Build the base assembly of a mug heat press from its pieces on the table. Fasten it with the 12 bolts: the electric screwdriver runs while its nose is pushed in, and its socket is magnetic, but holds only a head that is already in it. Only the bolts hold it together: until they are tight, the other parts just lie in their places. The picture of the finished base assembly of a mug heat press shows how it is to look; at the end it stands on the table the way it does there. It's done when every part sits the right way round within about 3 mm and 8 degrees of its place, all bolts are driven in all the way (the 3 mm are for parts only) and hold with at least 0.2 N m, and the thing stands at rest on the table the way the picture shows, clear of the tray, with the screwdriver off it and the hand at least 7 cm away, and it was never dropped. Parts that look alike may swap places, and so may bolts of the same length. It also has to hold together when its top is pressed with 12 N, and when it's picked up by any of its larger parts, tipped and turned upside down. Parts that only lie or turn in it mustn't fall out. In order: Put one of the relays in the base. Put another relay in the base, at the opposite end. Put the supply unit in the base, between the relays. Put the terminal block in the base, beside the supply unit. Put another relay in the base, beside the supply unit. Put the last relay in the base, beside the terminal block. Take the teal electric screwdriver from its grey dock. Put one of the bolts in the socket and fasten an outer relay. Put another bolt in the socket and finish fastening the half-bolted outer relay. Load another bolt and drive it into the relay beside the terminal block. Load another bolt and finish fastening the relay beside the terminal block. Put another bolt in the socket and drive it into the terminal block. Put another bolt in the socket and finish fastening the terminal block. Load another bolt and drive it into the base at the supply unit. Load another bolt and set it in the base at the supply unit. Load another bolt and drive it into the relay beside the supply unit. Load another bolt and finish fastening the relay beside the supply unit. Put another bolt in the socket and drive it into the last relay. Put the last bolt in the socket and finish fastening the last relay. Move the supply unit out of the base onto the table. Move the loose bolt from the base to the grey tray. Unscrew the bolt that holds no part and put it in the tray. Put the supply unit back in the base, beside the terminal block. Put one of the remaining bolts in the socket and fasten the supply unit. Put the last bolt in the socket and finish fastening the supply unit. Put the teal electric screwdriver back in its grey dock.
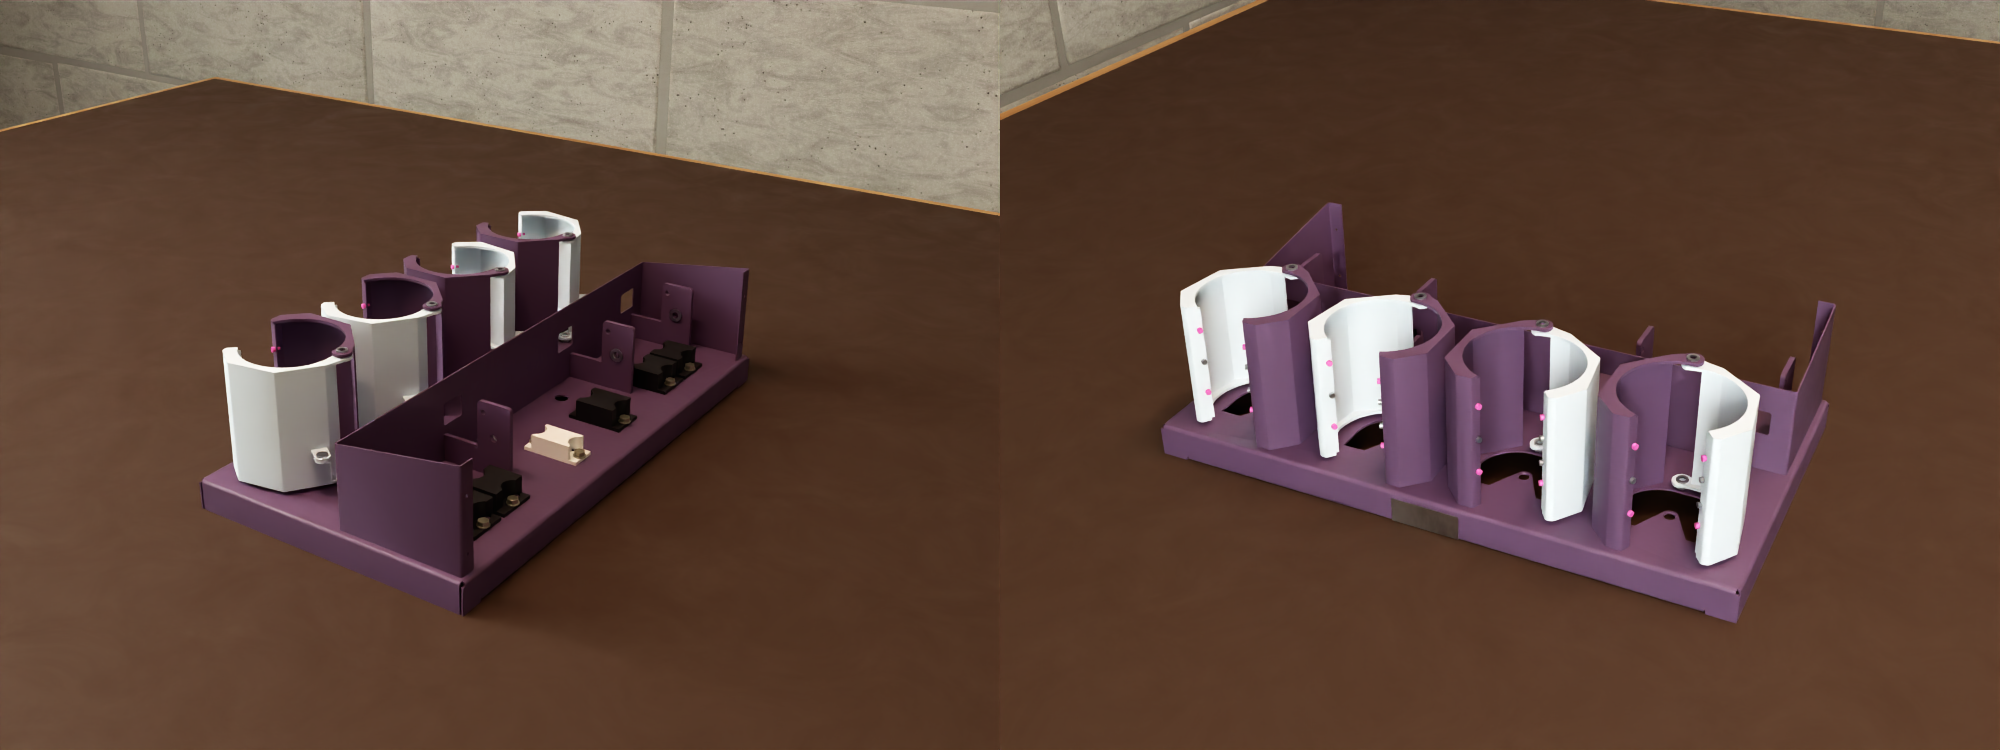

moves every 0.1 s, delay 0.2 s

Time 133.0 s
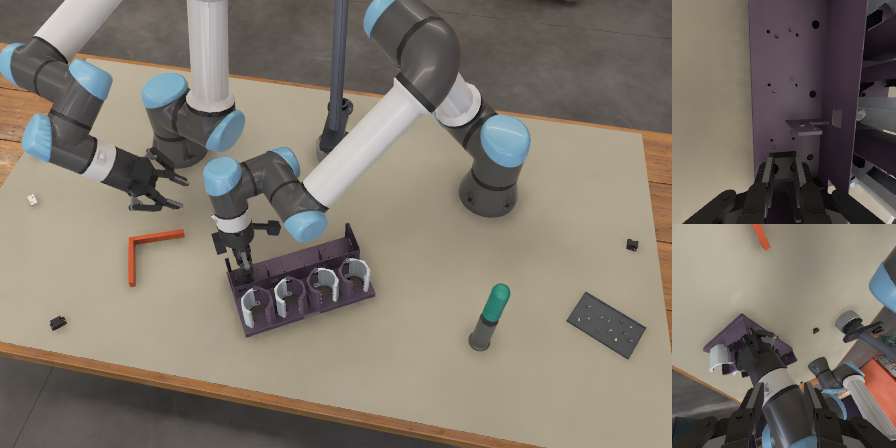C554 R420750449570570512521464591042 L450805435507598481534480408020

L500501500
hold
hold
hold
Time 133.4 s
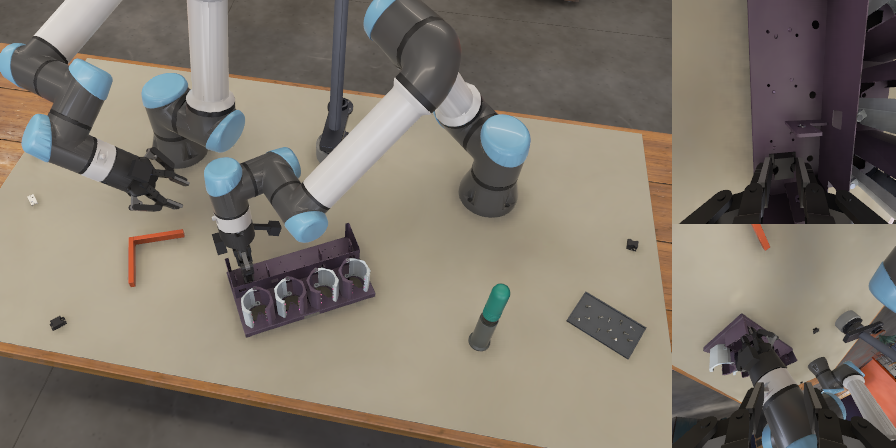C554 R420750449570570512521464591042 L450805435507598481534480408026

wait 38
L500497501
L499488502
L498478503
L498469504
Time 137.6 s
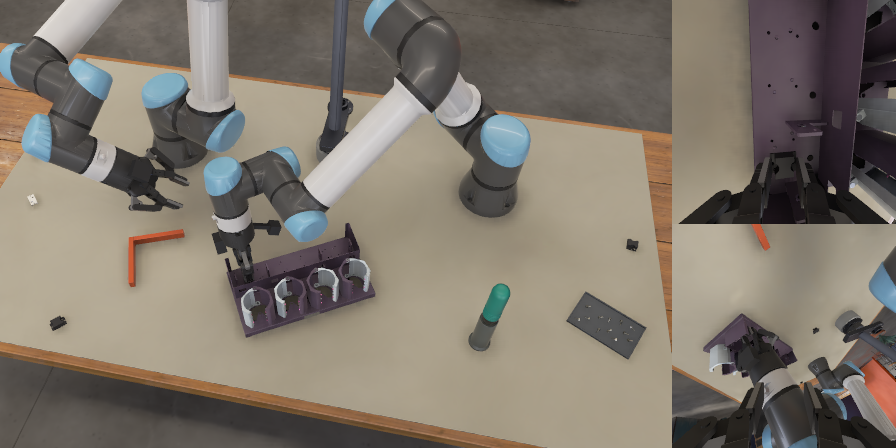C554 R420750449570570512521464591042 L450804435508598482534480408026

L500463506500500500530
L504458511
L512462518502501500500
L521478529503501500500
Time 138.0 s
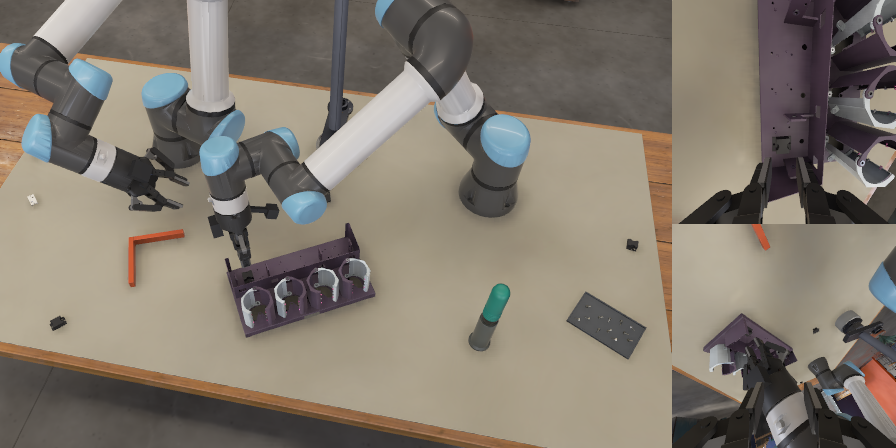C554 R420750449570570512521464591042 L450790437507598481534480408034

L529495539504501501500
L531504543504501501500
L532506543504501501500
L532507542504501501500
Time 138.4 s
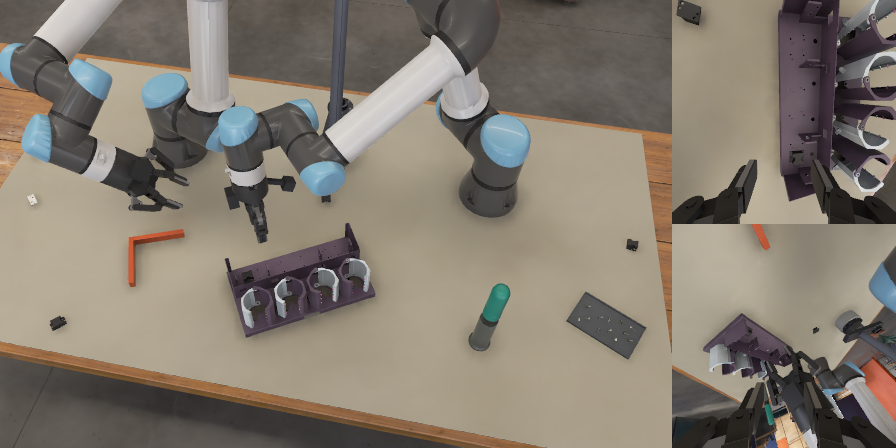C554 R420750449571570512521464591042 L460782451505599485533484407056

L533507543505501501500
L533506542505501501500
L533506542505500501500
L532507541504501501500
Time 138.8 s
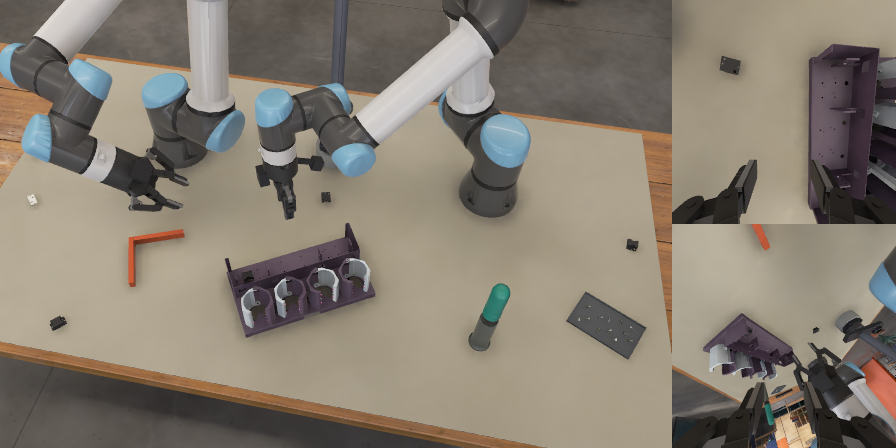C554 R420750449571570512521464591042 L474785470503600491531490406056

L532508541504501501500
L531511539504501501500
L526516533504501501500
L518523523
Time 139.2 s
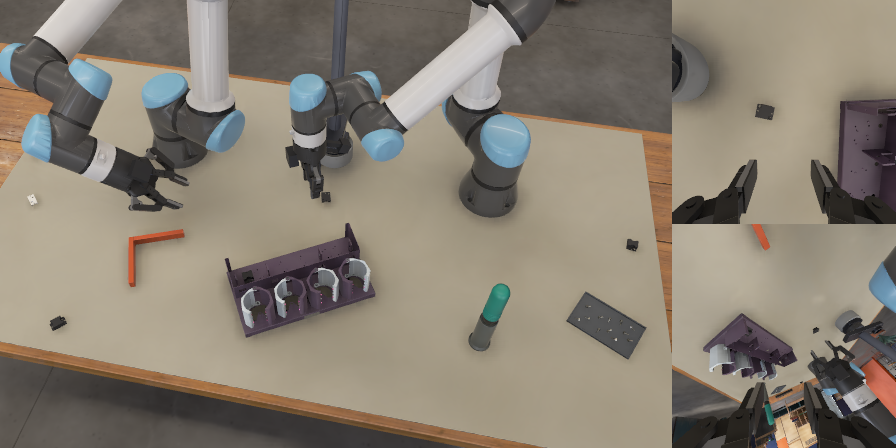C554 R420750449571570512521464591042 L488788488500600496531496405056

L510526513502500499500
L504522505
L501515501501500500500
hold
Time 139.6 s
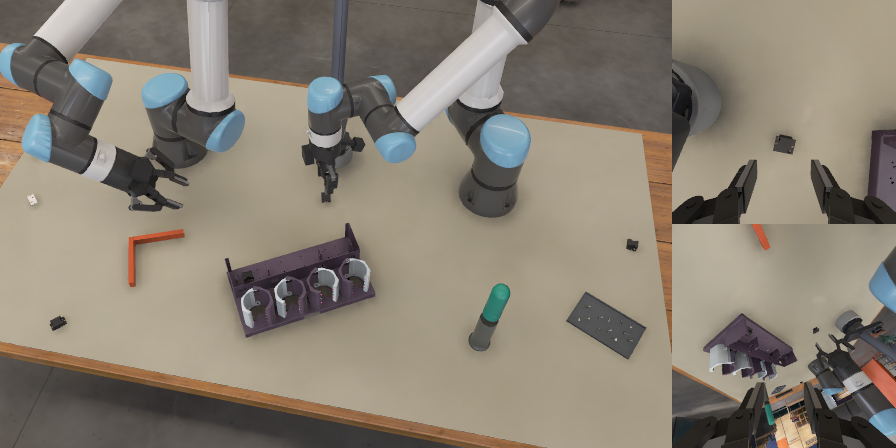C554 R420750449570570512521464591042 L495798496500600500530499405056

L500502499
hold
L500500500
hold
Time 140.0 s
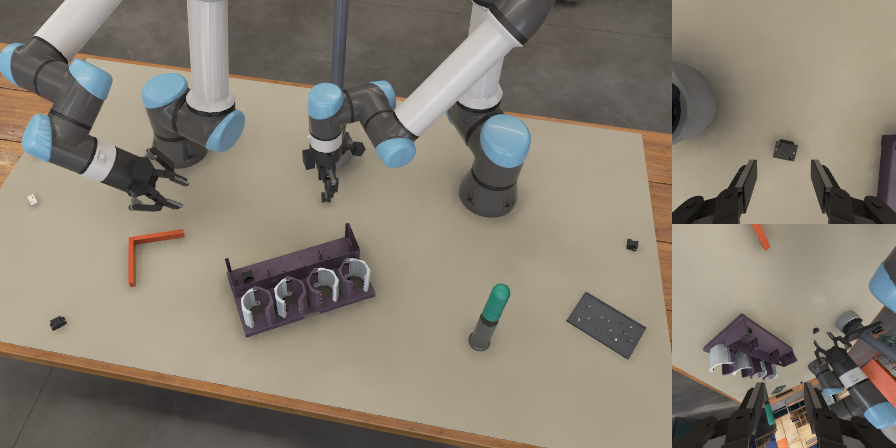C554 R420750449570570512521464591042 L495800496500600500530500405056

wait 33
L500500500500500500480
L500501500500506500500
L500502500500517500500
L500503499500529500500
L500504499500539500500
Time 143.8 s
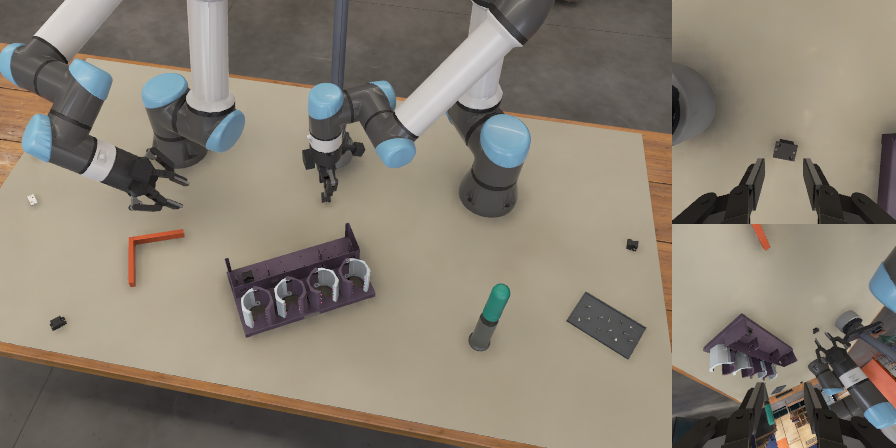C554 R420750449570570512521464591042 L495800496500600500526500404035

L500505500500544500500
L499505500500546500500
L499505500500546500500
L500505500500547500500
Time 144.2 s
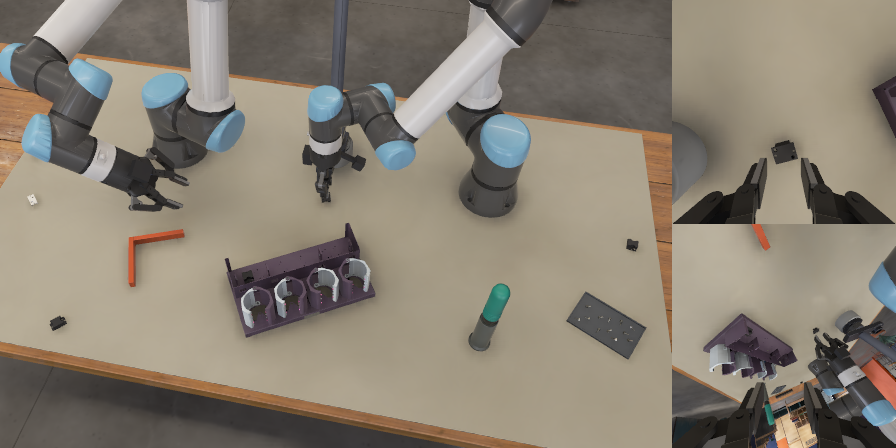C554 R420750449570570512521464591042 L495802496500600500473500404036

L501505500500546501500
L500504499500544501500
L500504499500539500500
L500504500500530500500
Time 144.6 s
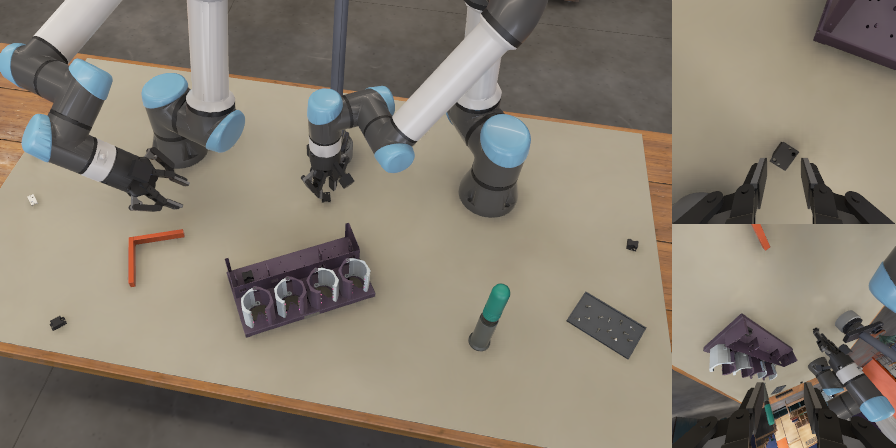C554 R420750449570570512521464591042 L495804496500600500417500444036

L500507500500520500500
L500510500500510500500
L500509500500504500500
L501505500500501500486
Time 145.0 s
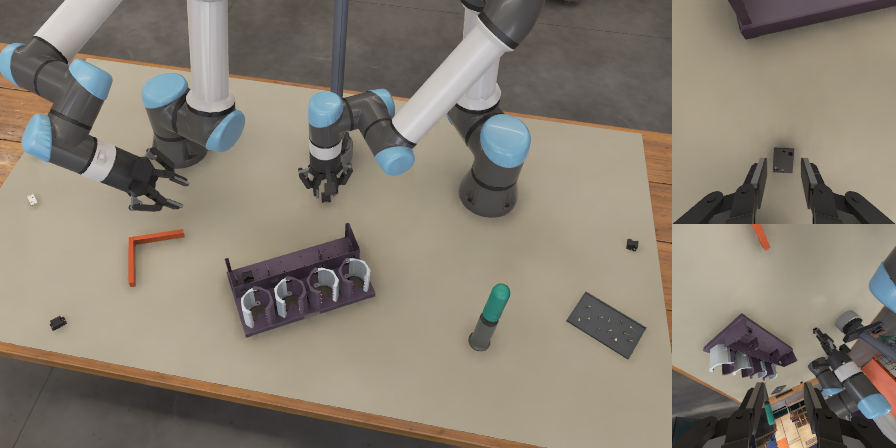C554 R420750449570570512521464591042 L495807496500600500401500488036

hold
L500500500
hold
L499500500500500500490
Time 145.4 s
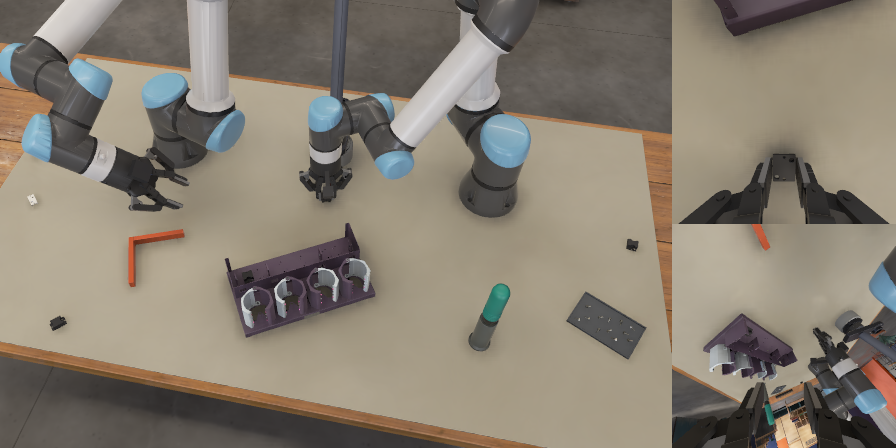C554 R420750449570570512521464591042 L495809496500600500400500491023

L500500500500500500490
L500500500500500500490
hold
hold
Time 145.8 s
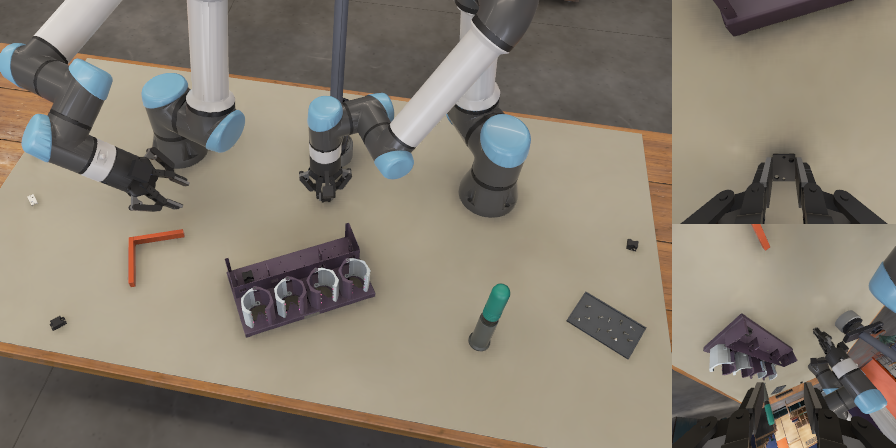C554 R420750449570570512521464591042 L495809496500600500400500491023

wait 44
R500499501502502500487 L500496500
R502495505509507497500 L500485500
R504490509518513494500 L498473499499501502500
R505486514528519491500 L493463497499504506500
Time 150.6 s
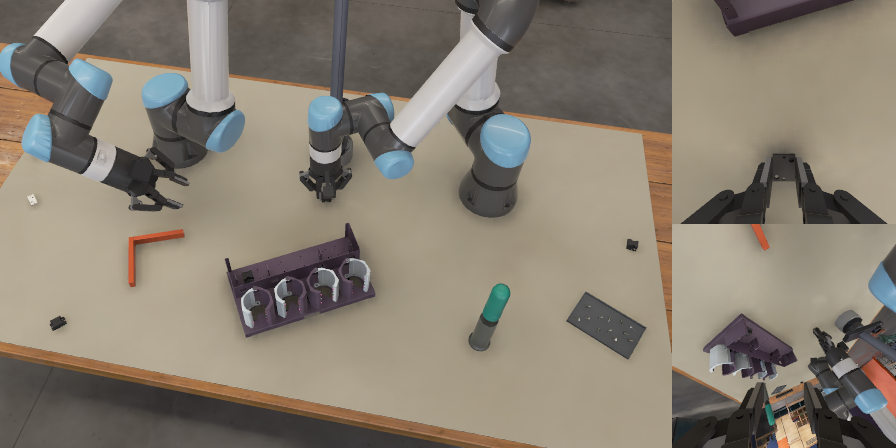C554 R420750449571570512522463590034 L495808496500600500400500491023

R506483518535522490500 L487457494497508512500
R506482519539521489500 L477454490494513520500
R506481519542520489500 L469454487492517527500
R506481518543517490500 L466455484489519531500
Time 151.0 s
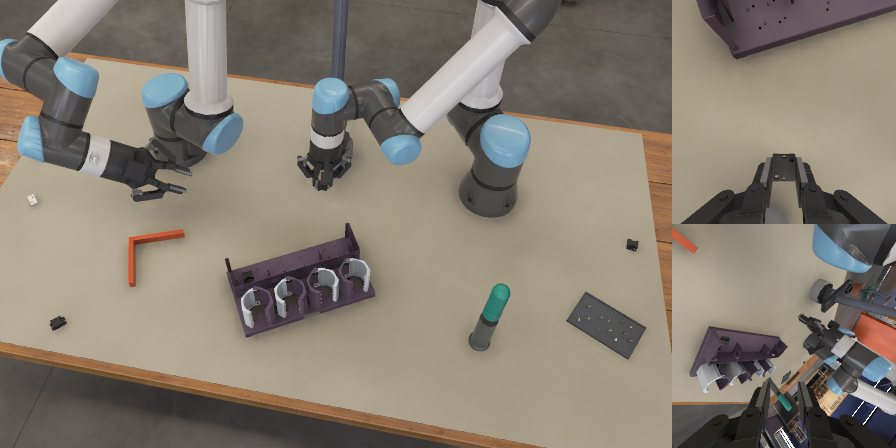C554 R422745455581556516536430562029 L492794495490599498401490497023

R507481518544514490500 L466456483485519532500
R509482518543510491500 L466457483483517532500
R513484519540507492500 L465456484481516532500
R521490517529504494500 L466455485479514532500
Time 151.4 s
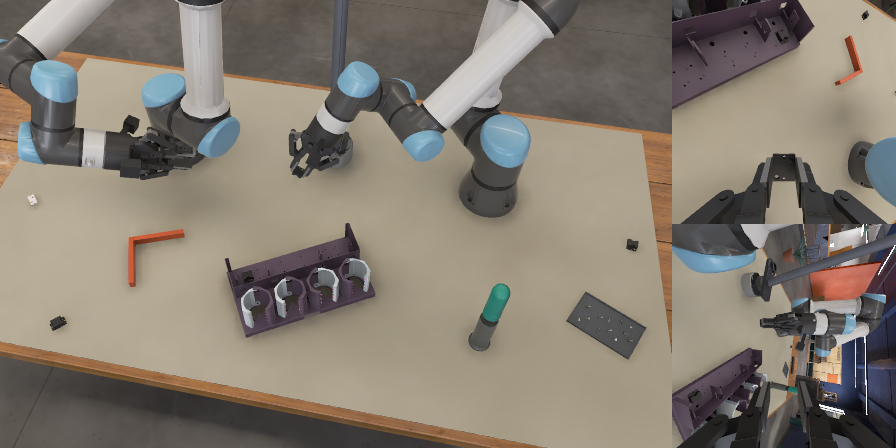C554 R425736463593532519533405498029 L478774488449585491416453528023

R526496513518502496500 L467455485478512532500
R523500509 L467454484477511532500
R515501505502500499500 L468456484477509530500
R507501502 L472463487479506527500
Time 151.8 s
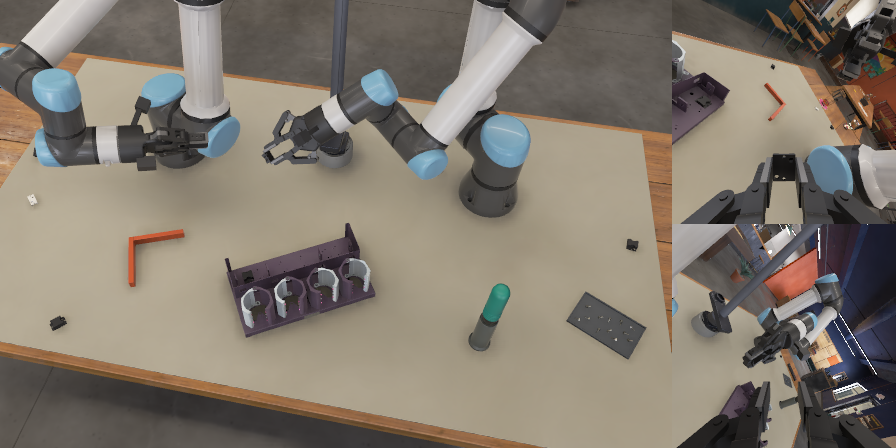C554 R433732470596514522523414455029 L464754482415550485452436560023

L478471489482503523500
L485480492487501517500
L491488495492501510500
L495495498497501505500
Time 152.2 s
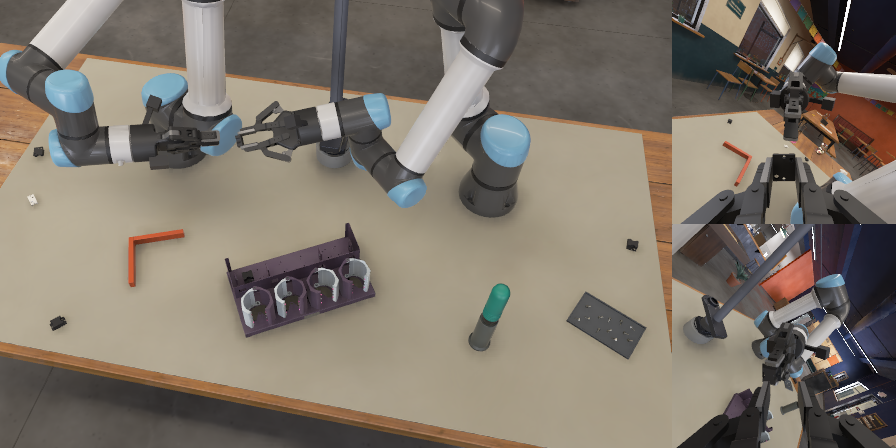C554 R437732471597513522522414453029 L452737476402510484481446582022

L498500499
hold
hold
hold
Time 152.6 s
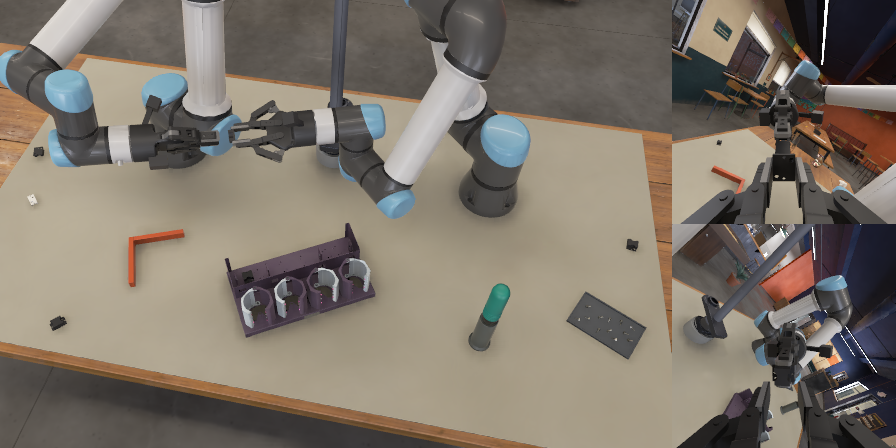C554 R437732471597513522522414453029 L450734475401500484487450586022

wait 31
R504501502
R510503505500500499500
R513504505
R512502504
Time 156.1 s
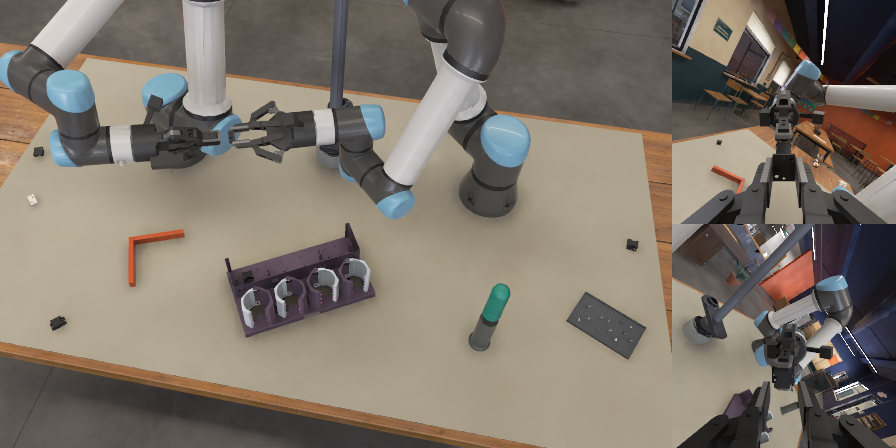C554 R439732472597513522522414453029 L450734475401500484487450586022

R508501502
R504500501
hold
R501500500
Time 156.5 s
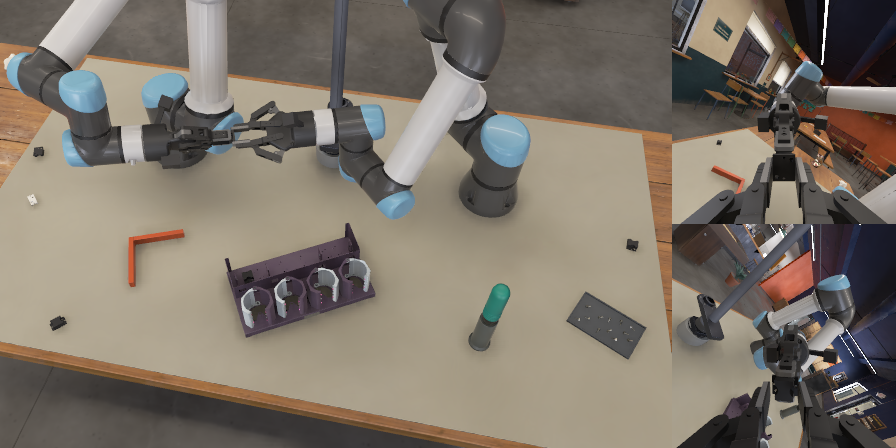C554 R443733473597512522521414453029 L450734475401500484487450586022

R500500500500500500489
R500500500
hold
hold
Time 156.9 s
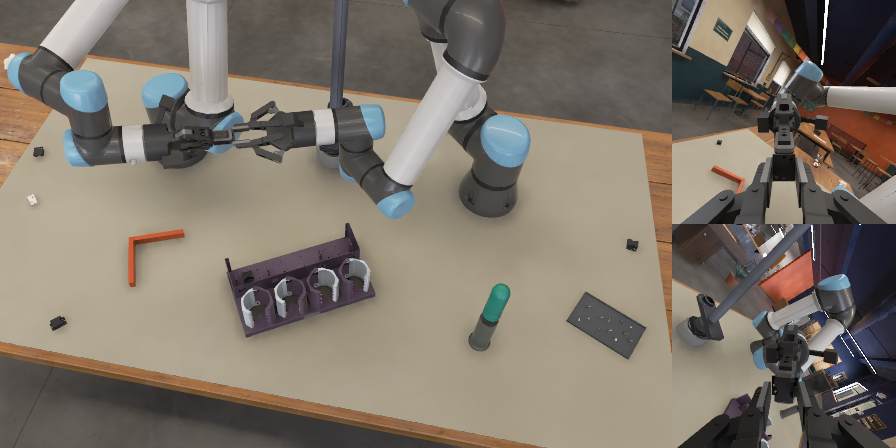C554 R443733473597512522521414453020 L450734475401500484487450586022

R500500500500500500490
R500500500500500500490
R500500500500500500490
hold
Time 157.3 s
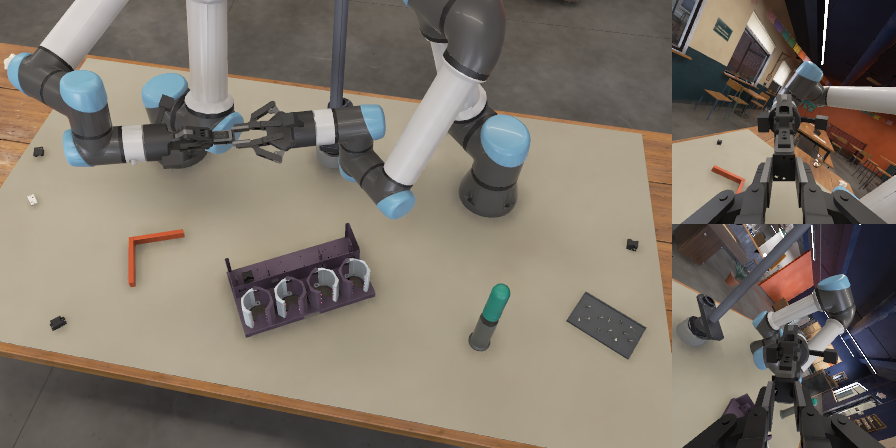C554 R443733473597512522521414453020 L450734475401500484487450586022

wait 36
L500500500500500500514
L500500500500500500512
hold
hold
L501500500
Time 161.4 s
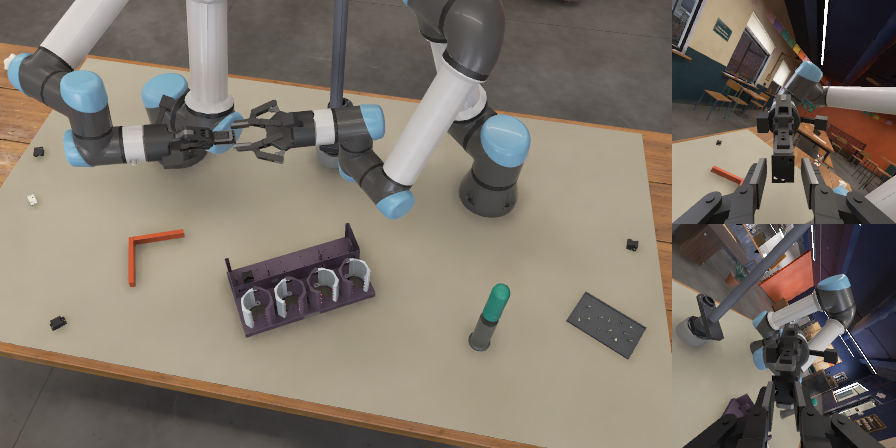C554 R443733473597512523521414453020 L450734475401500484487450586034

L510500502
L522500503
L531501501506499498500
R499500500 L535503497515499495500
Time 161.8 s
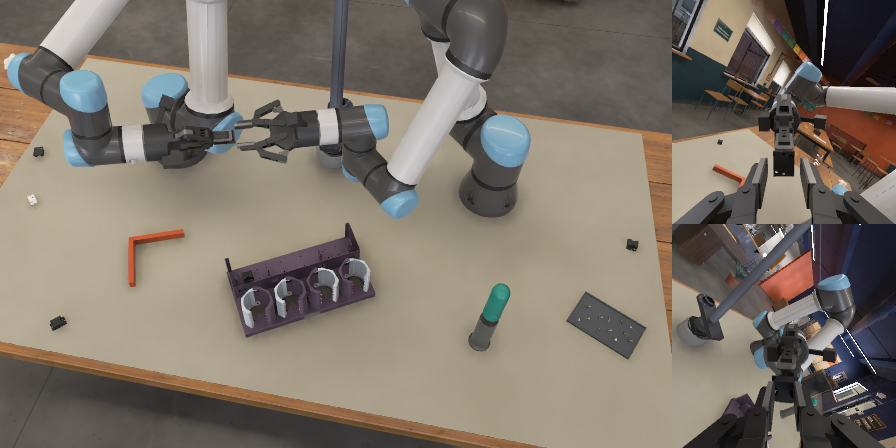C554 R443733473597512522521414453020 L453734475401500484487450586035

R490499498 L533505490527498492500
R482498494497500501500 L529507482538496488500
R494502491484498506500 L527509479542492486500
R513508491469496511500 L527509479542489486500
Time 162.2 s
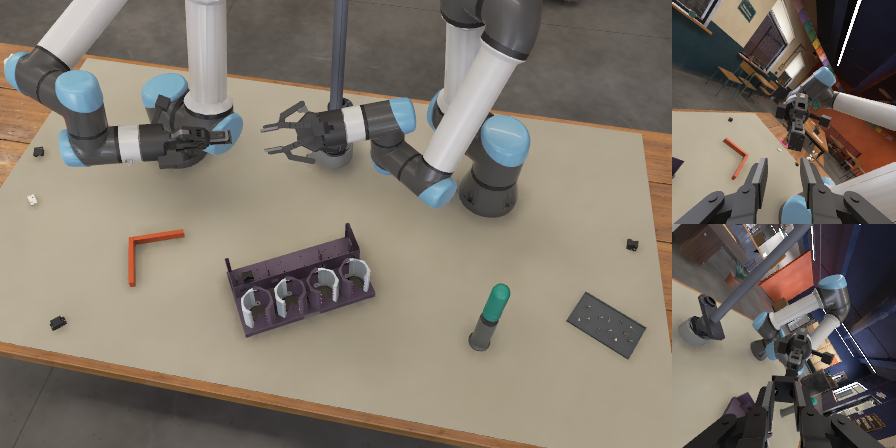C554 R440733473597512522521414454020 L467735472402513484480428567035

R527512491461493514500 L528509479542486486500
R533513491459491515500 L528509479541483485500
R535513492459488516500 L528508480539480484500
R537514492459485517500 L529507480538477484500
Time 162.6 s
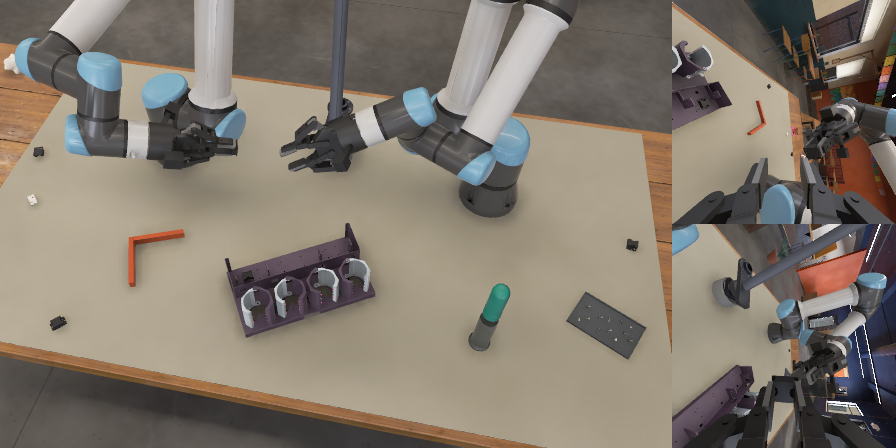C554 R446737469591536520537407497019 L479739463410541486458410508035

R537516492461483518500 L528507480535475484500
R537517492463481518500 L528507480533473483500
R538521492465478519500 L529507480531470483500
R537525493467475520500 L529507480529468483500
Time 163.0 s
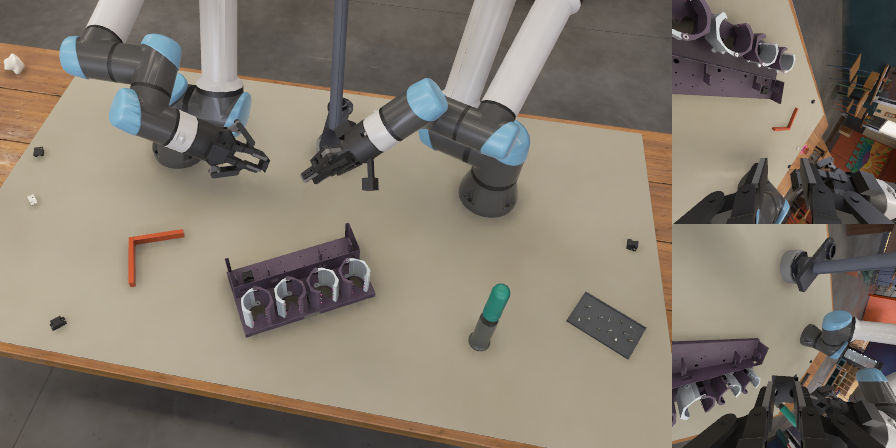C554 R462744465573567512550435557019 L491743453426567488449434445035

R538530492470473520500 L528508479526467482500
R539533491473472521500 L528508478524465482500
R539536492477471521500 L528507478522463482500
R538537493481471521500 L527506478519462482500
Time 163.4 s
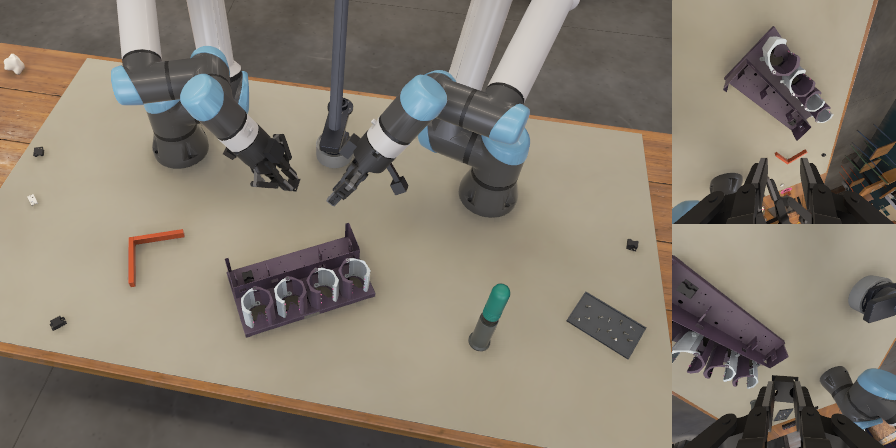C554 R478757461547588502531482593019 L503746445450586492476477406035

R538538493484470522500 L527508477516461481500
R536538492486470521500 L526508478512462481500
R528538493490476517500 L523507481509466482500
R519537494494485511500 L520505484506471485500
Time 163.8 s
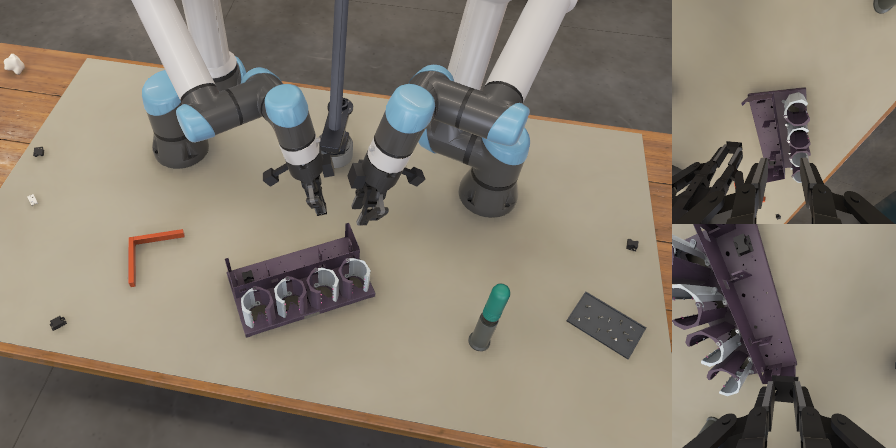C554 R494773458517598492487510599019 L515749435478597496531503405035

R510536495497493505500 L514504488503479489500
R504536495499497502500 L509503492501486492500
R502533497 L504501495500493495500
R501529498
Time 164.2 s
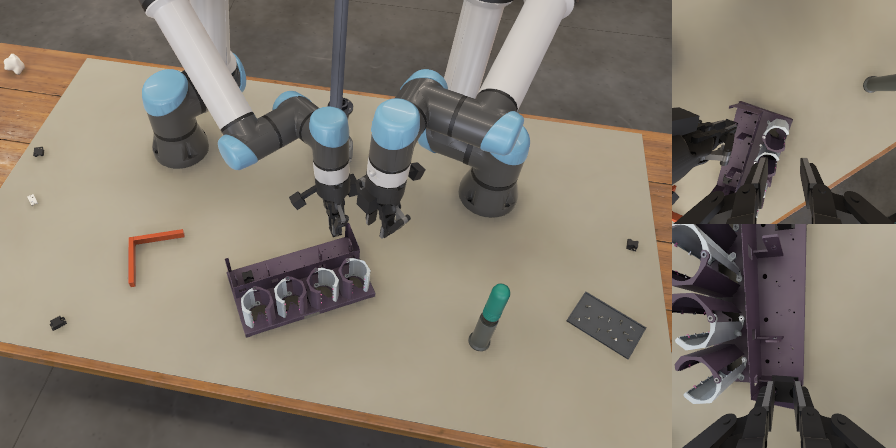C554 R501789455504599487466513593020 L523751430497600500565502424035

R500522499
R500516499
R500508500
R500503500
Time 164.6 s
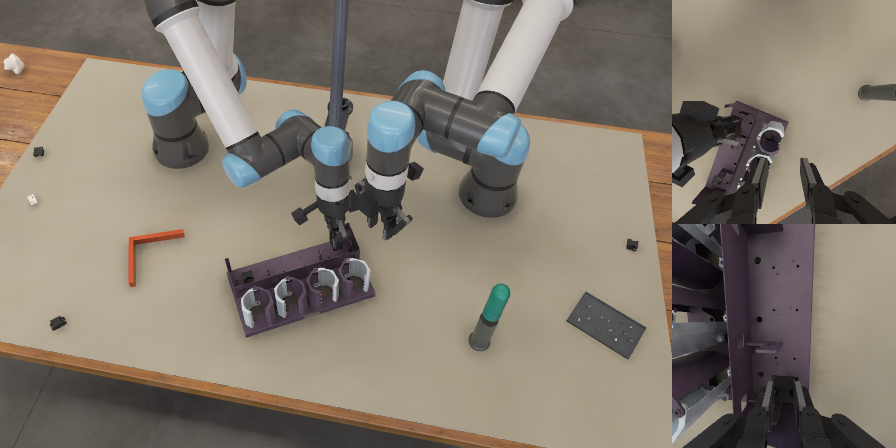C554 R501800454504599487466514593020 L524751429500600499568500427035

hold
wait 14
R500501500
R501503499501500499500
R501505499
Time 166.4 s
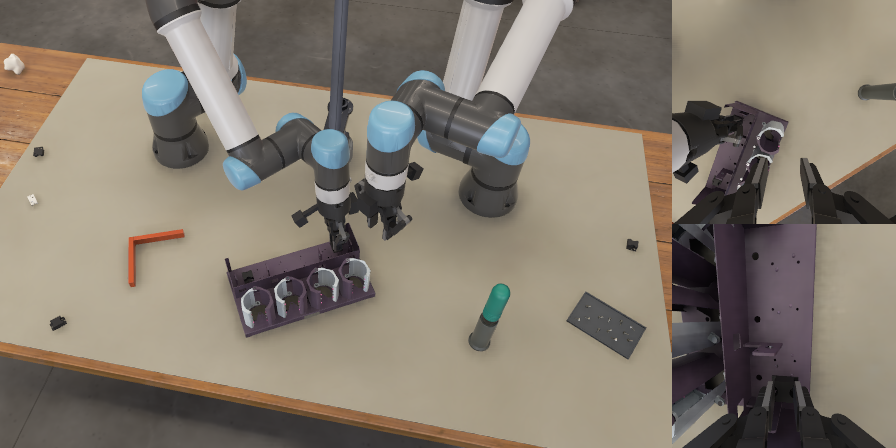C554 R501801454504599487466514593019 L524751429500600499568499427035

R501505499
R501504499
R500504500
R500503500
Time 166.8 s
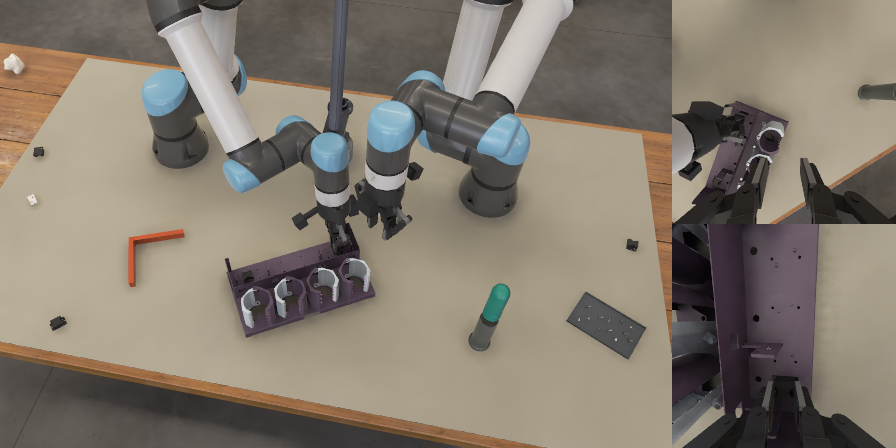C554 R502803454505599488466513593019 L524751429500600499568499427035

R500503500
R500503500
R500503500
hold
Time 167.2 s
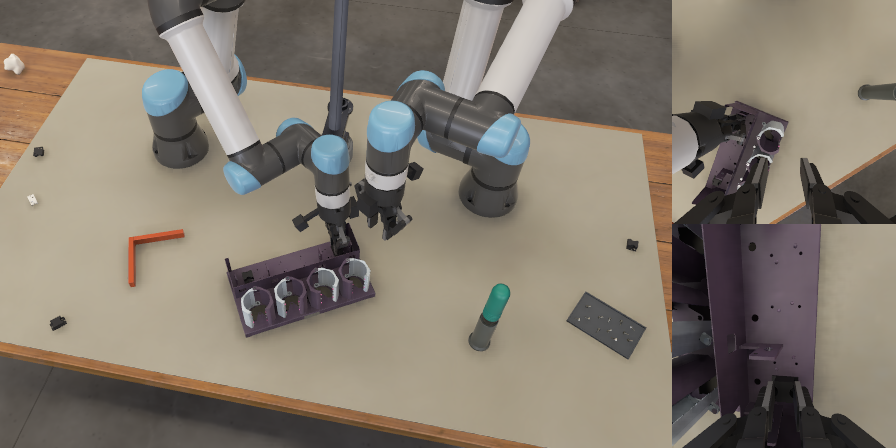C554 R502804454505599488466513593019 L524751429500600499568499427035

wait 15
R500503500500500500509
R500502500499500500500
R500501500498500500508
R500501500498500499500
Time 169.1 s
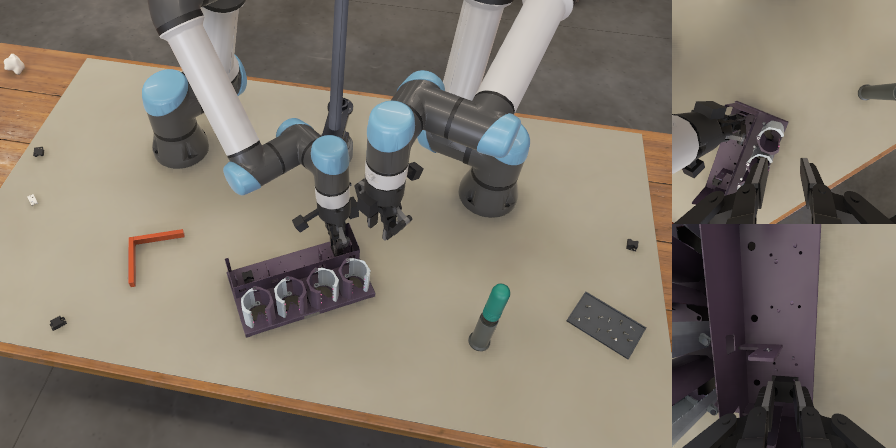C554 R502805454505599488466513593020 L524751429500600499568499427035

R500501500497500499500
R500501500497500499500
R500501500497500499500
R500500500498500499500
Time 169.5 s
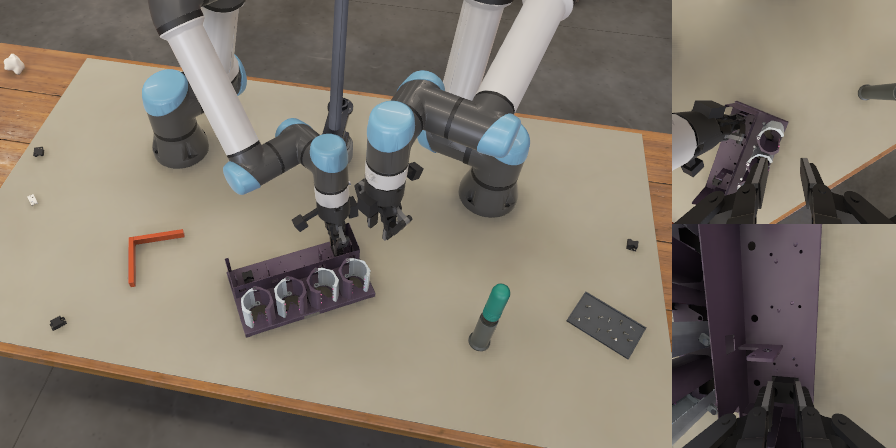C554 R502805454506599485466516593020 L524751429500600499568499427035

R500500500499500500515
R500500500500500500506
hold
R500500500
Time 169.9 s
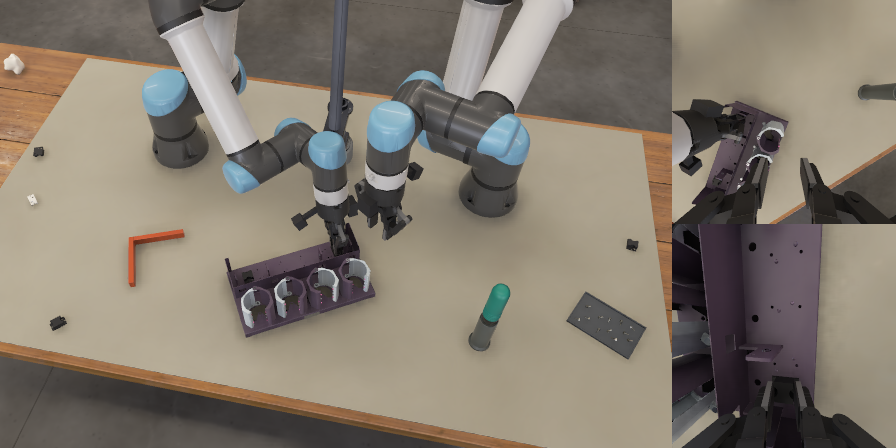C554 R502805454507598482466519592031 L524751429500600499568499427035

hold
hold
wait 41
R500498500
R499490502
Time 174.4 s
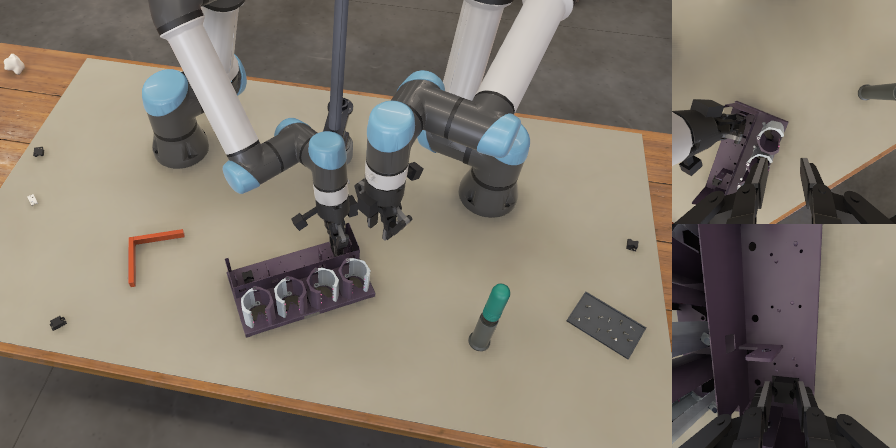C554 R502805454507598482466519592026 L524751429500600499568499427035

R498479504
R498469505
R497462504500501500530
R491458501500504500500
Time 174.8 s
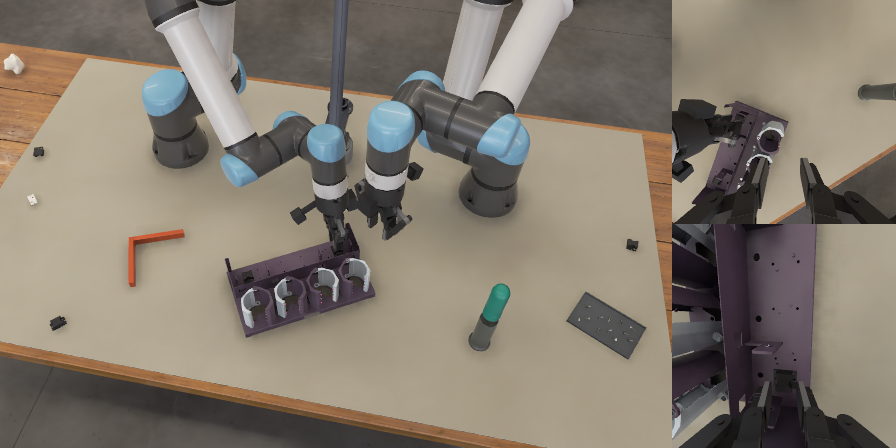C554 R501799455507598482466519592026 L524751429500600499568499427035

R481458497501508499500
R466474491503515498500
R454491486504521497500
R449502483504524497500
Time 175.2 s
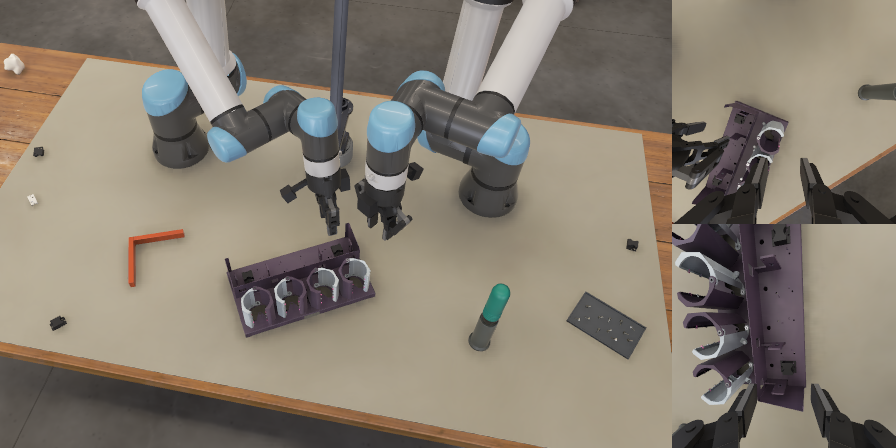C554 R495781454508598481475520595056 L524751429500600499568499427035

R448503482504525497500
R446504481504525498500
R447504482504524498500
R448504482504524498500
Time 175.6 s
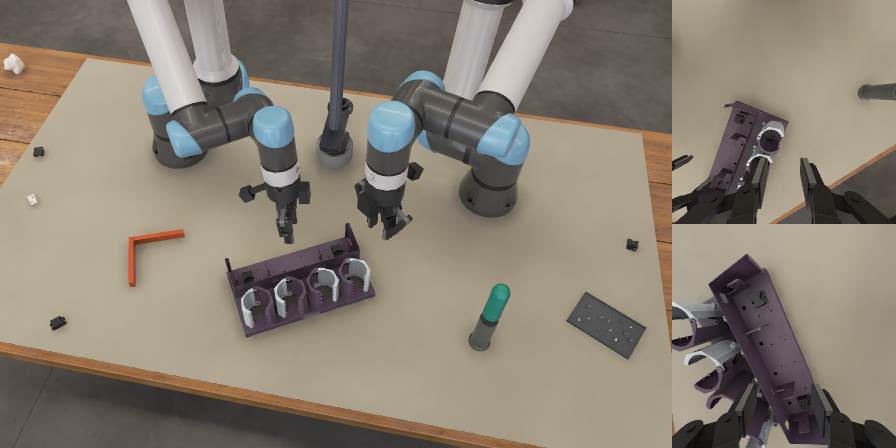C554 R473781447507599485511514598056 L524751429500600499568500427035

R447503481503525498500
R448503482503525499500
R448503483503525499500
R447503483503525499500
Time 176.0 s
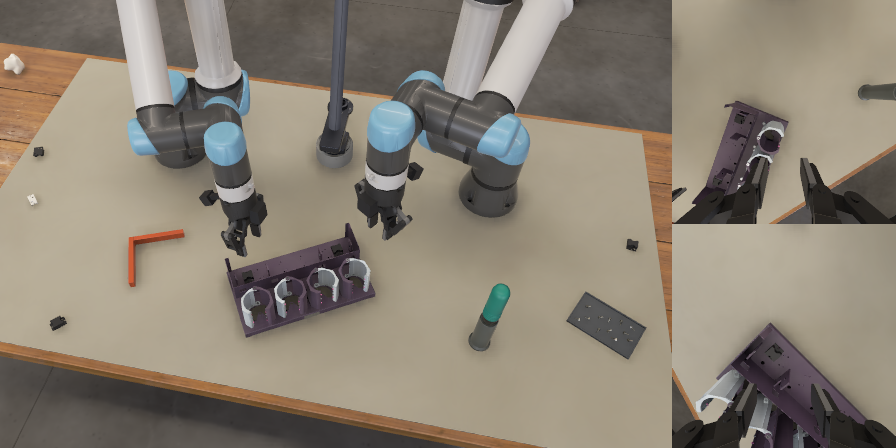C554 R450783440506599488546508589056 L524751429500600499568499427035

R447504483503525499500
R447504483503525499500
R447505483503524499500
R447505483503524500500
